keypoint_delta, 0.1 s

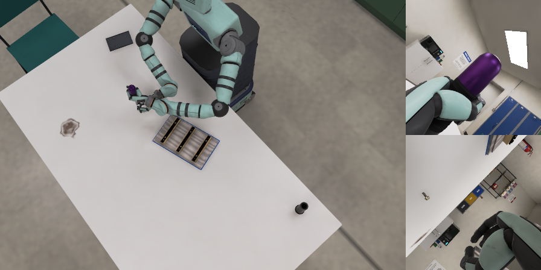R -438 1806 841, -99 8 10, -10 0 -100, 2, tips 15 28 91, 15 50 91, 6 36 61. L -443 1636 872, -50 -25 83, 83 16 54, 0, tips 30 -53 87, 16 -29 66, 5 -26 63. Base. Camera 1909, -4 94 34, 100 5 0

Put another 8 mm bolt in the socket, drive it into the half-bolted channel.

R500500500501500505500500496t500499500i500500500m500500501 L501496500499502500499502500t498489493i500492476m499488484 B500500500
